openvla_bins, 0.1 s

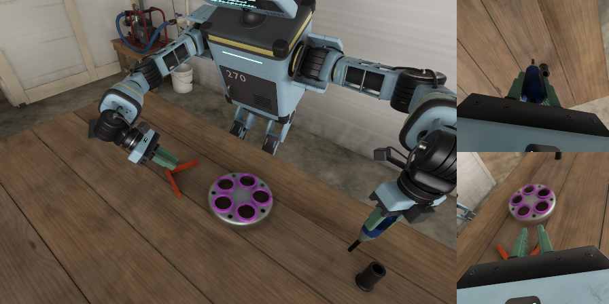R -174 34 780, 78 52 36, -10 66 -75, 20. L 327 154 541, -11 70 70, 98 -6 21, 33. Base. Camera 713, 4 -75 -67

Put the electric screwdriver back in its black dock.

128 128 128 128 128 128 45 139 131 124 127 131 124 0 128 128 128
